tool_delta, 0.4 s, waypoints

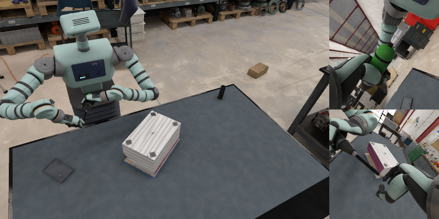R -393 855 749, -2 98 20, 100 1 7, 4, tips 15 27 90, 15 52 92, 5 36 63. L -404 880 919, -58 77 -25, 77 62 14, 0, tips 12 -34 103, 17 -39 103, 4 -37 101. Base. Camera 1151, 4 69 72, 100 -5 0

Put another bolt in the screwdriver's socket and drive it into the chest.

R500500500500500500501t500500500m500500500 L444525451510522450500t505481492i498519489m500501499 B500500500
